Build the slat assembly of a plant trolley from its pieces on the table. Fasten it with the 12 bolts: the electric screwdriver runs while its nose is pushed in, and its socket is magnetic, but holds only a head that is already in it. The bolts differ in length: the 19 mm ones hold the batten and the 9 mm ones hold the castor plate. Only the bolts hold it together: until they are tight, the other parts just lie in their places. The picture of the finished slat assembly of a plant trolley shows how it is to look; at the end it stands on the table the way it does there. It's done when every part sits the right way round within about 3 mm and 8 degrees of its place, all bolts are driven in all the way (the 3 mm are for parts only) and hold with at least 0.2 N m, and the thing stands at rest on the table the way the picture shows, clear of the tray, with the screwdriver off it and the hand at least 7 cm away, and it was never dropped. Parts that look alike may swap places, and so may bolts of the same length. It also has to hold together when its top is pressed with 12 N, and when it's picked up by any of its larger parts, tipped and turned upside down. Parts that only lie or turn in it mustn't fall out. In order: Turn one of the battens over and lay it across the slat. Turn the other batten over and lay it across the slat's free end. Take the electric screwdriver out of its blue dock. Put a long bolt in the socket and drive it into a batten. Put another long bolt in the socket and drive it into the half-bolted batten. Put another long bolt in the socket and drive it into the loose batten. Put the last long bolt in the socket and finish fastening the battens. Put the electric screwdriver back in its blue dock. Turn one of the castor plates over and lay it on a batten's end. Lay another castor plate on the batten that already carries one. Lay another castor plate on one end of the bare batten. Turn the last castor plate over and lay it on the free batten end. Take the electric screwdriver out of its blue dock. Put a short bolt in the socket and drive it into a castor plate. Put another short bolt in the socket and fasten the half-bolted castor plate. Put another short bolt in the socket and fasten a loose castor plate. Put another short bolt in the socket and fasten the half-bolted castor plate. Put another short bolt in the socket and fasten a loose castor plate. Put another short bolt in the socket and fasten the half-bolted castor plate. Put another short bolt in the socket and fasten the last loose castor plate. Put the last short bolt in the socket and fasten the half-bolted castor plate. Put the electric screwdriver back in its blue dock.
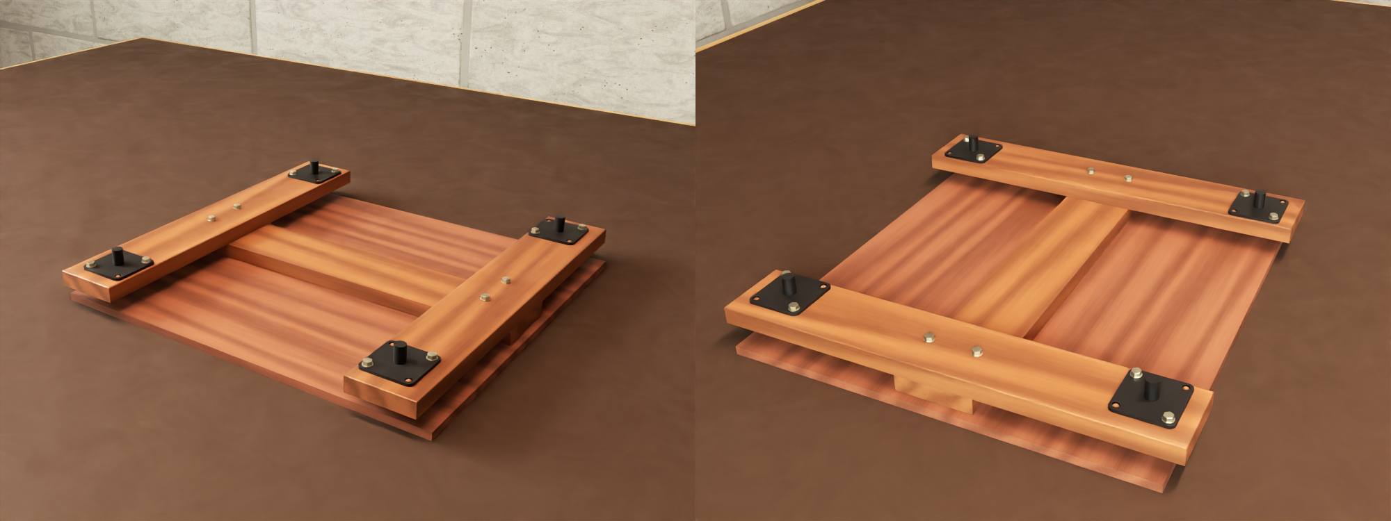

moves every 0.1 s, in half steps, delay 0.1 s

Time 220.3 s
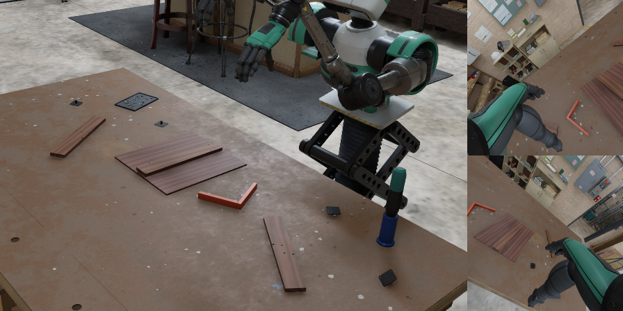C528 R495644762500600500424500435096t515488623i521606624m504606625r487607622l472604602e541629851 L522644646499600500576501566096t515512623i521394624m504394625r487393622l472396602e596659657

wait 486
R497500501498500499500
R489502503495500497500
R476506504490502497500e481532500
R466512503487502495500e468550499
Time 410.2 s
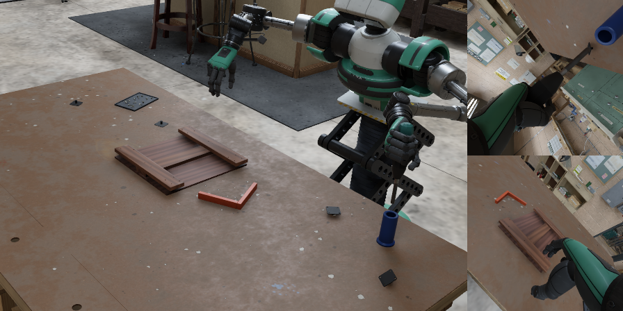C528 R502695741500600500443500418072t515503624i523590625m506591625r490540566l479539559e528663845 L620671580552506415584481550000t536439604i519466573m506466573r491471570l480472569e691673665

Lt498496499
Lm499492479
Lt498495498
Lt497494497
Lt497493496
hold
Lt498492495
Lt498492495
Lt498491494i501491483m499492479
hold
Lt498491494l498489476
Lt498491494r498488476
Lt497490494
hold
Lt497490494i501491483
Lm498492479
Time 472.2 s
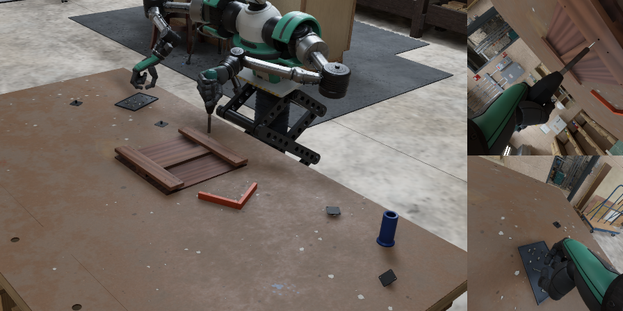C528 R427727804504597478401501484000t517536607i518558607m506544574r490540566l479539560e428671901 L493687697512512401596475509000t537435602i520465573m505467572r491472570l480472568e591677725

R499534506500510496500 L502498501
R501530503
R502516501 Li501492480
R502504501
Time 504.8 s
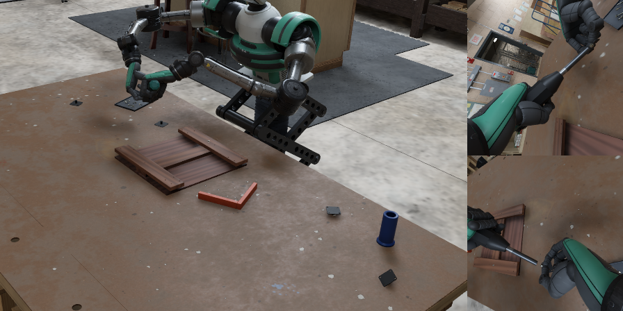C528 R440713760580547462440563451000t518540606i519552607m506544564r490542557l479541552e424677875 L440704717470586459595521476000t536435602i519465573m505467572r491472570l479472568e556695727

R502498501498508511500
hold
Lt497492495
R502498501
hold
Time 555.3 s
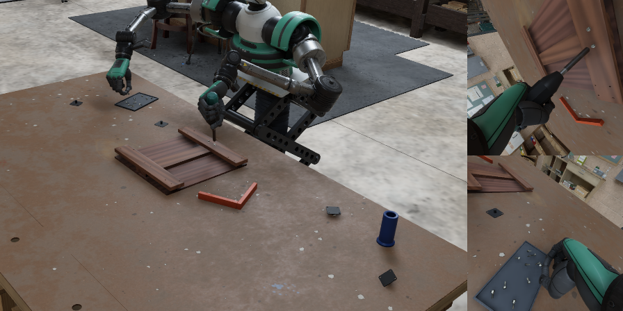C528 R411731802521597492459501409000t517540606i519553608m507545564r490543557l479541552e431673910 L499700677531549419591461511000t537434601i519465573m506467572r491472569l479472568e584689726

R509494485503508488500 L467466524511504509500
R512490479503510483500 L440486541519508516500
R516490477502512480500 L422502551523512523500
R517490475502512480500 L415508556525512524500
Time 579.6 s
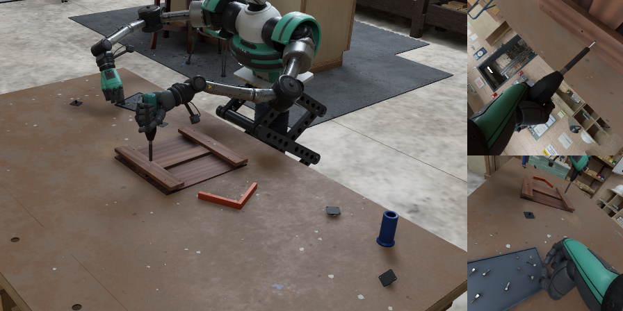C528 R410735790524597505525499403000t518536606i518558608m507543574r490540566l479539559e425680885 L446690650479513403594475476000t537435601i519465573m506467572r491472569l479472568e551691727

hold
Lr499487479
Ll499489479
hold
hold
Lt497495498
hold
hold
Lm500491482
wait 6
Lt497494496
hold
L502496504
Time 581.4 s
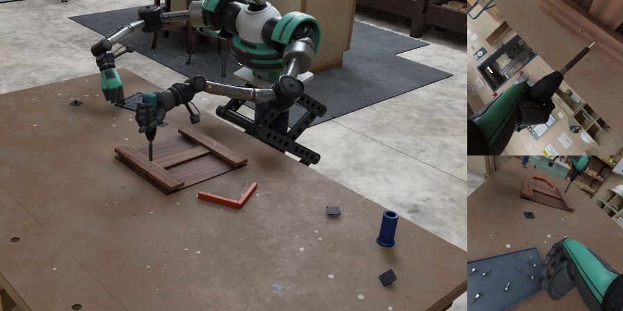C528 R410735790524597505525499403000t518536606i518558608m507543574r490540566l479539559e425680885 L446690650479513403594475476000t537435602i519465573m506467572r491472569l479472568e551691727

Ll498489479
hold
hold
Ll499489479
hold
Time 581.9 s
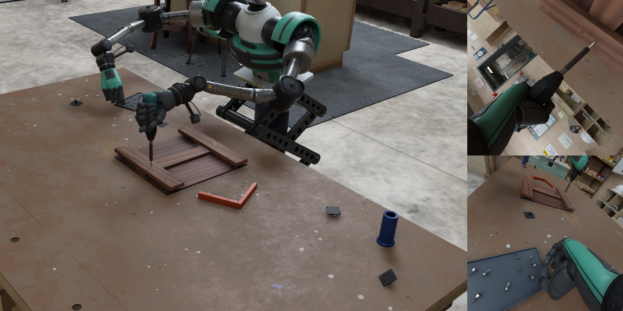C528 R410735790524597505525499403000t518536606i518558608m507543574r490540566l479539559e425680885 L446690650479513403594475476000t537435601i519465573m506467572r491472569l479473568e552691727

Lm499491482
Li502492481r498487479
Lt497495497
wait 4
L501500503
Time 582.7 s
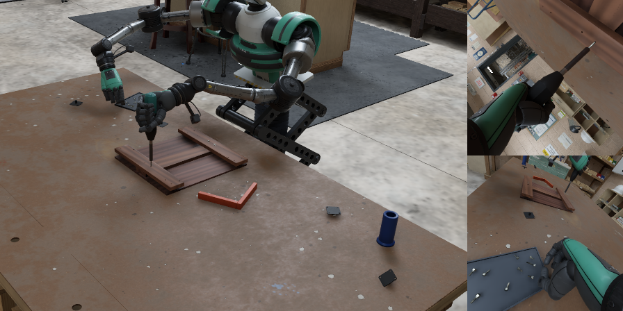C528 R410735790524597505525499403000t518536606i518558608m507543574r490540566l479539559e425680885 L446690650479513403594475476000t537435601i520465573m505467572r491472569l479473568e552691727

L500502500
L500502500
Lm500491483
hold
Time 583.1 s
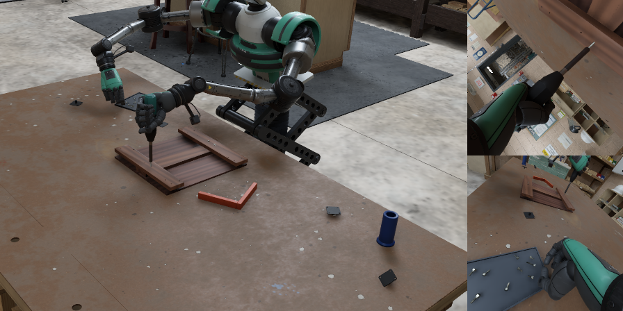C528 R410735790524597505525499403000t518536606i518558608m507543574r490540566l479539559e425680885 L446691650479513403594475476000t537435601i520465573m505467572r491472569l479473568e551692727

hold
Ll500489478
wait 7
Ll499489479
Lr499487479
hold
hold
hold
hold
Lm500491482
hold
L501502503
L501506503
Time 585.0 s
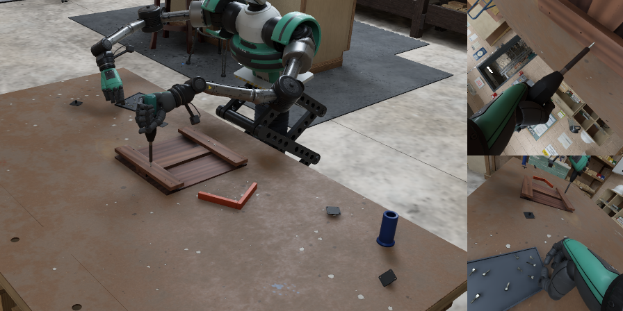C528 R410735790524597505525499403000t518536606i518558608m507543574r490540566l479539559e425680885 L446691650479513403594475476000t537435601i520465573m505467572r491472569l479472568e551692727

L502510501
L502510501t498494497
L502508501
L501508503
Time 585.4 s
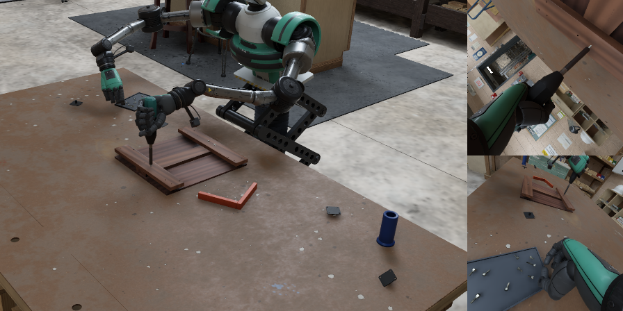C528 R410735790524597505525499403000t518536606i518558608m507543574r490540566l479539559e425680885 L446693650479513403594475476000t537435601i520465573m506467572r491472569l479472568e552693728

hold
Li502492480l499489479
L500506500
Lt497494497
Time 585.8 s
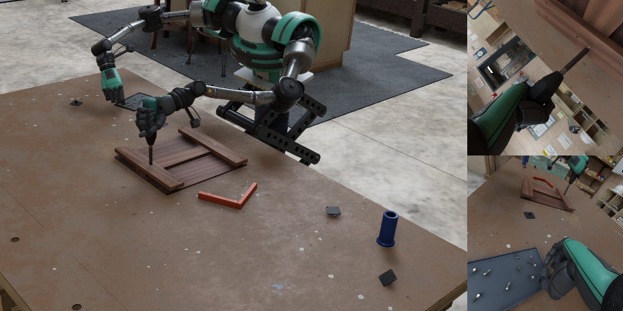C528 R410735790524597505525498403000t518536606i518558608m507543574r490540566l479539559e425680885 L446694650478513403594475476000t537435602i520465573m505467572r491472569l479472568e552693728

hold
L502508501
L500510500
hold
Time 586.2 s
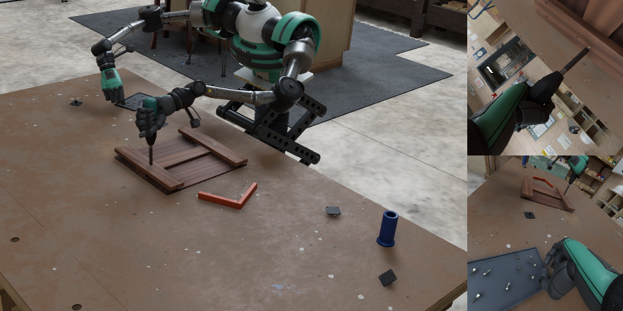C528 R410735790524597505525498403000t518536606i518558608m507543574r490540566l479539559e425680885 L446694650478513403594475476000t537435602i520465573m505467572r491472569l479473568e552693728

Lr498487479
L501508503
L501510503
hold
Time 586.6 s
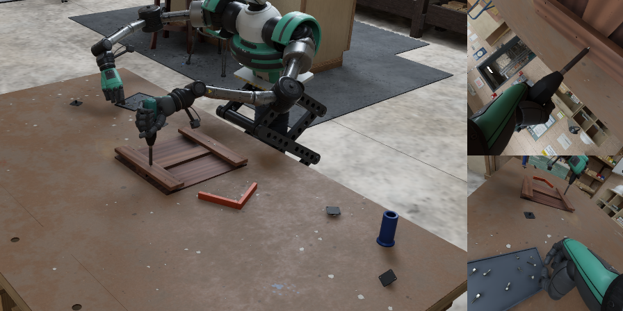C528 R410735790524597505525498403000t518536606i518558608m507543574r490540566l479539559e425680885 L446694650478513403594475476000t537435602i520465573m505467572r491472569l479473568e551693728

Lt497494496
hold
L499512502
hold
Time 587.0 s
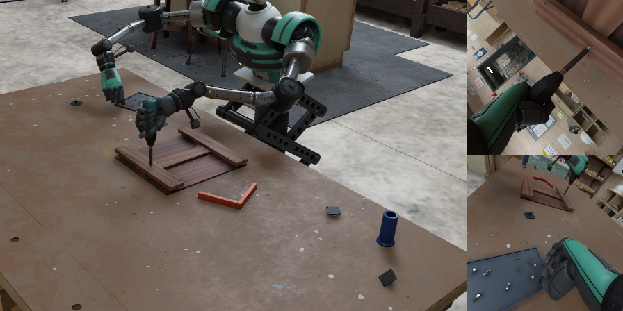C528 R410735790524597505525498403000t518536606i518558608m507543574r490540566l479539559e425680885 L446694650478513403594475476000t537435602i520465573m505467572r491472569l479473568e552693728

hold
L502510501
hold
L502512501
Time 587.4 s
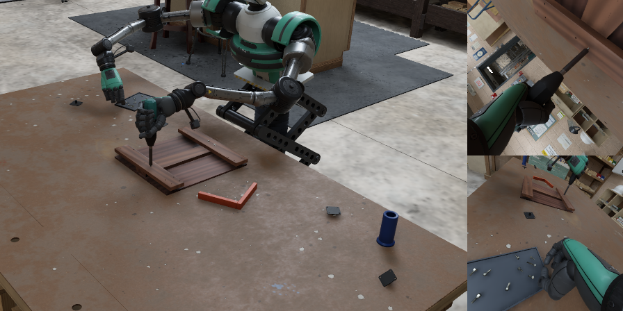C528 R410735790524597505525498403000t518536606i518558608m507543574r490540566l479539559e425680885 L446695650478513403594475476000t537435601i520465573m505467572r491472569l479473568e551693728

hold
Lt496494497
L499512502
Lr499487479
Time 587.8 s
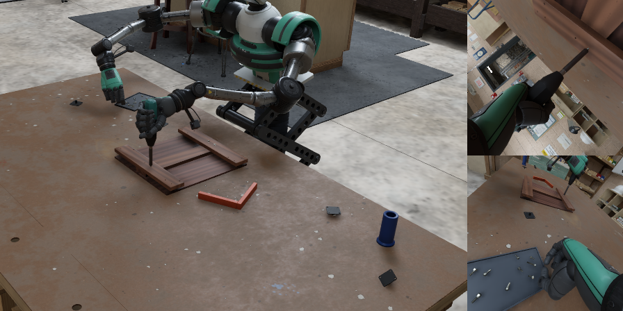C528 R410735790524597505525498403000t518536606i518558608m507543574r490540566l479539559e425680885 L446695650478513403594475476000t537435602i520465573m505467572r491472569l479473568e552693728

hold
hold
L501512503
hold
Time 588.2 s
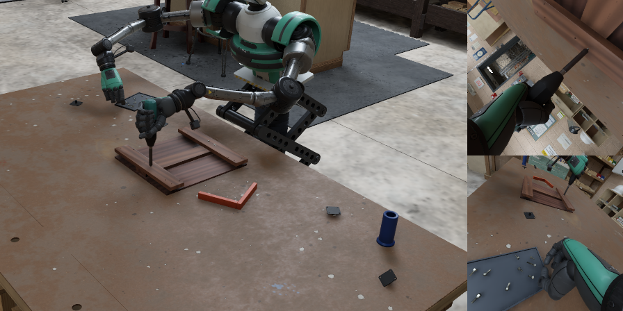C528 R410735790524597505525498403000t518536606i518558608m507543574r490540566l479539559e425680885 L446695650478513403594475476000t537435602i520465573m505467572r491472569l479473568e551693728

hold
L500512500
hold
hold
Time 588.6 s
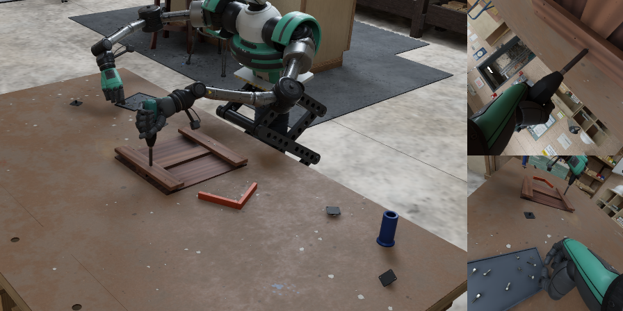C528 R410735790524597505525498403000t518536606i518558608m507543574r490540566l479539559e425680885 L446695650478513403594475476000t537435602i520465573m505467572r491472569l479473568e552693728

R503500499t500499500i500501500 L501512503t497494496
R514502504
R524506507500502500500t500498500i500502500
R527508509
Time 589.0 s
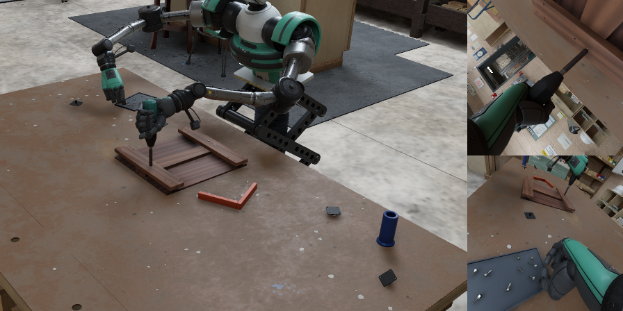C528 R411735791524597505525498403000t518536606i518559608m507543574r490540566l479539559e425680886 L446695650478513403594475476000t537435601i520465573m505467572r491472569l479473568e552694728

R523510509500502500500 L499514502
R509512508e501494510
R500510507
R494504510 Lt498494497
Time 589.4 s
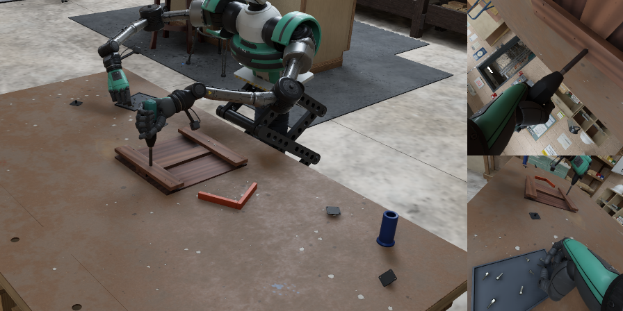C528 R415737792524597504524499403002t518535606i518560608m506543574r490540566l479539559e426680890 L446695650478513403594475476000t537434601i520465573m505467572r491472569l479473568e551693728

R495502516
R496500519
R497498517 L502512501t497494497
R497488512
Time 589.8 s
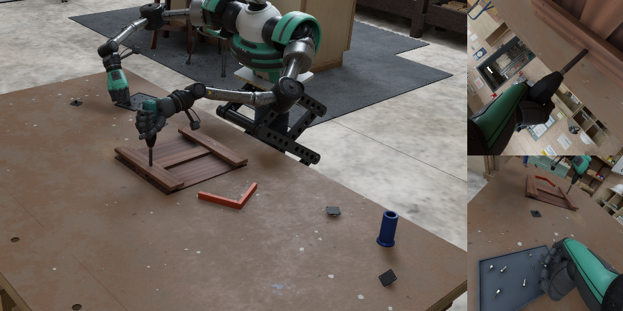C528 R414738796524597504524498403002t518534606i518560608m506543574r490540566l479539559e426679892 L446695650478513403594475476000t537435602i520465573m505467572r491472569l479473568e551693728

R499478506
R499470502 L499514502
R500470500 Lm501491483
R500482500
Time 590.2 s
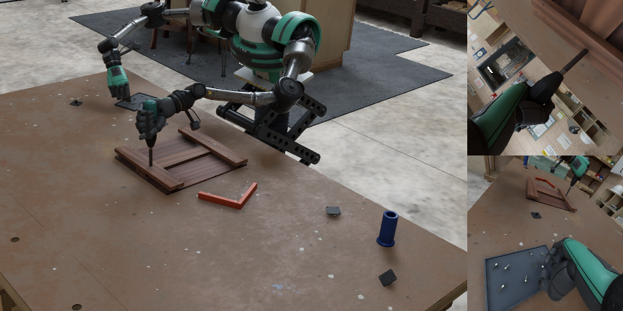C528 R414734797524597504524498403002t518534606i518560608m506543574r490540566l479539559e426678894 L446696650478513403594475476000t537435602i520465573m505467572r491472569l479473568e551693728

R500494500
hold
Lm500491483
L502512501
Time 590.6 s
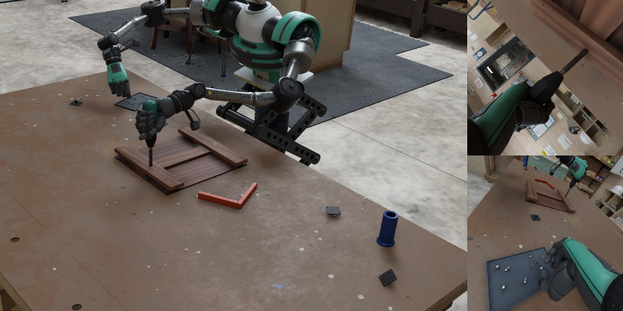C528 R414731798524597504524498403002t518534606i518560608m506543574r490540566l479539559e426677894 L446696650478513403594475476000t537435602i520465573m506467572r491472569l479473568e551693728

hold
L502514501
hold
Lt497494496
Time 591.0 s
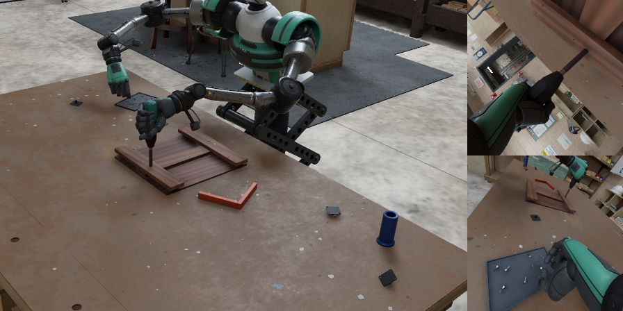C528 R414731798524597504524498403002t518534606i518560608m506543574r490540566l479539559e426677894 L446696650478513403594475476000t537435602i520465573m506467572r491472569l479473568e552694728

hold
hold
hold
hold
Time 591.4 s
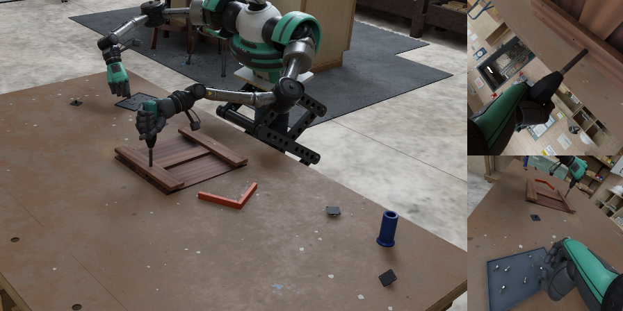C528 R414731798524597504524498403002t518534606i518560608m506543574r490540566l479539559e426677894 L446696650478513403594475476000t537435602i520465573m506467572r491472569l479473568e552694728

hold
hold
hold
R498488499 L499514502m499491483l498489479
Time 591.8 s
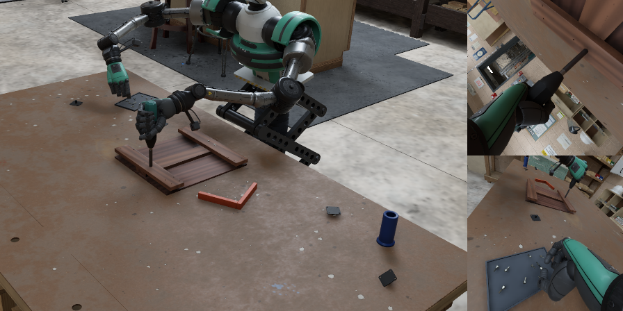C528 R414731798524597504524498403002t518534606i518560608m506543574r490540566l479539559e426677894 L446696650479513403594475476000t537435601i520465573m506467572r491472569l479473568e552694728

R496468500
R491460504501510503500i500499500
R490468508503528507500 Ll499489479
R490478513503542511500
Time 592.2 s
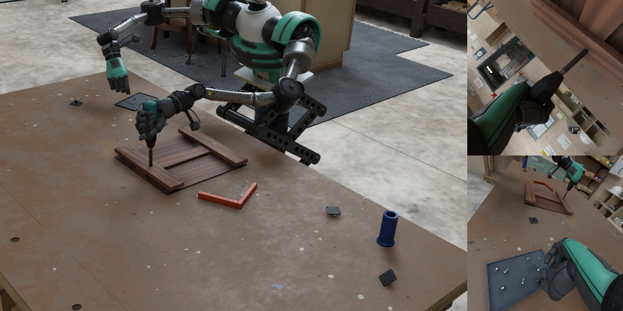C528 R413726798523597504521499402002t518534606i518560608m506543574r490540566l479539559e426676895 L446696650479513403594475476000t537435601i520465573m505467572r491472569l478473568e551694728

R486482515502546513500
R485484514503548511500t500501499i500499499
R486484512503550511500t500503498i500496498m500500498r500500498l500500498 Lt497494497m500491483
R488486512504550512500t500503499m500500497r500500497l500500497 Ll500489479
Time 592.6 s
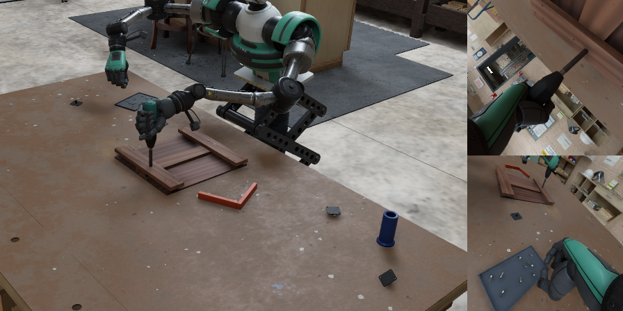C528 R410722801516599499489501401002t518534606i519559608m506543574r490540566l479539559e429672905 L446696650478513403594475476000t537435601i520465573m505467572r491472569l479473568e551694728

R488486512503550514500t500503499m500500497r500500497e510482522
R487488511502548513500i500499500m500500497r500500497l501501497
R487486511503546511500i500499500m500500497r500500497
R489490510504538509500t500498502i500502502m500500502r500500502l500500504
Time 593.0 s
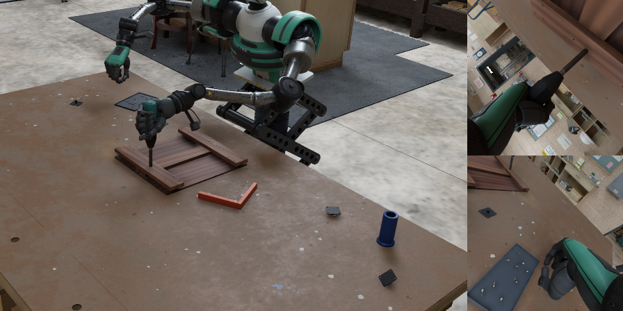C528 R407719803507600497459500409000t518538605i519556606m507543571r490540563l479539557e431669910 L446696650478513403594475476000t537435602i520465573m505467572r491472569l479473568e551693729

R492490505502528508500m500501503r500500505
R495494501501518505500m500501503 Lt497494497m501491482
Rm500500502r500500502l500500501
hold
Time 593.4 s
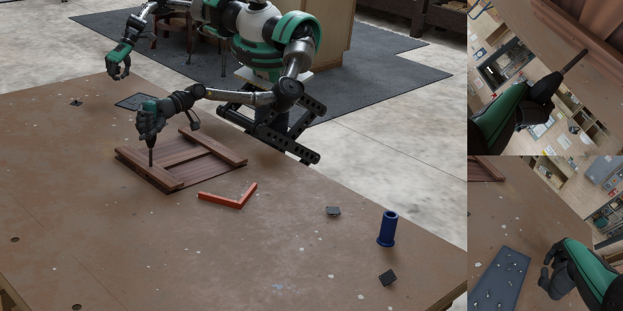C528 R405717805500600497437498422000t518536606i519557608m507544572r490540565l479539559e431669910 L446696650478513403594475476000t537435602i520465573m505467572r491472569l479472568e551693728

R500500500
hold
hold
hold
Lm500491483
Lt497494496l499489479
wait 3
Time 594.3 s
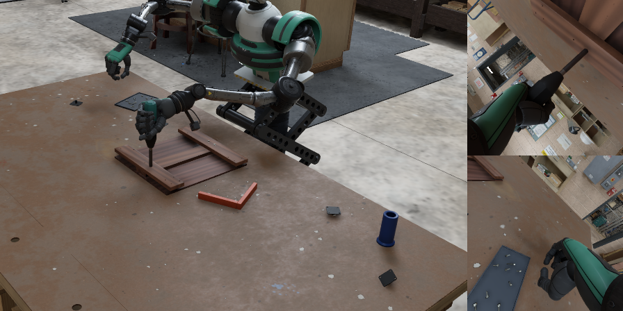C528 R405717805500600498436498423000t518536607i519558608m507543574r490540566l479539560e431669910 L446696650478513403594475476000t537435602i520465573m506467572r491472569l479473568e551693728

hold
hold
hold
hold
Lm499491482
hold
hold
hold
hold
hold
Lm500491482
hold
hold
hold
hold
hold
hold
hold
hold
Lm501491483
hold
hold
Lt497494497
hold
hold
hold
Lm500491482
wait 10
Lm499491483
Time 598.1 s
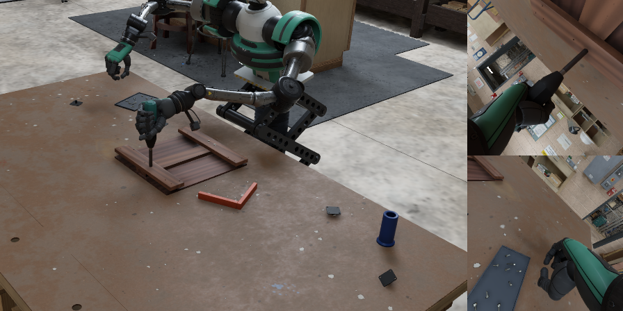C528 R405717805500600498436498423000t518536607i519558608m507543574r490540566l479539560e431669910 L446696650478513403594475476000t537435602i520465573m506467572r491472569l479473568e551693728

hold
hold
hold
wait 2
Lm500491482
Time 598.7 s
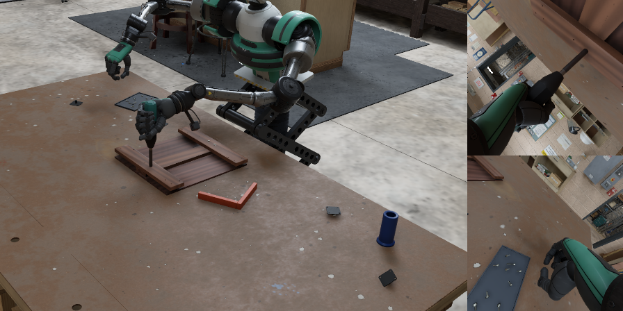C528 R405717805500600498436498423000t518536607i519558608m507543574r490540566l479539560e431669910 L446696650478513403594475476000t537435602i520465573m505467572r491472569l479473568e551693728

hold
hold
hold
hold
hold
hold
Lr498487479
Lm501491483
hold
hold
hold
hold
hold
Lt497494496i501492480
Lm500491482
hold
hold
hold
Lr499487479
Lt497494497i502492480
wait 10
Lm500491483
hold
L501512498503500499500
L503510495506500501500
L505508491508500502500
L504506493508500502500
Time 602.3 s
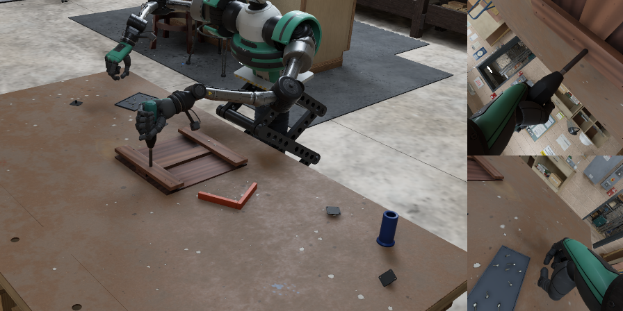C528 R405717805500600498436498423000t518536607i519558608m507543574r490540566l479539560e431669910 L446696650478515404594476475000t537435602i519465573m506467572r491472569l479473568e551693728

L505508491510500503500
L505510487512500503500i503492480
L508510484516500505500
L508512484516500505500
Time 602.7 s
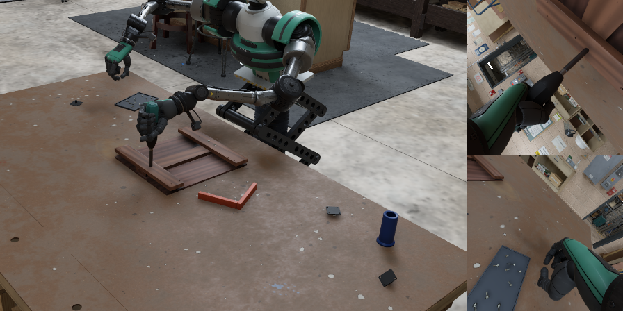C528 R405717805500600498436498423000t518536607i519558608m507543574r490540566l479539560e431669910 L447697648478519404594480474000t537435602i519465573m506467572r491472569l479473568e551691728

L509512482517500506500
L509512482517500506500
L508512484516500505500
L507512485516500505500
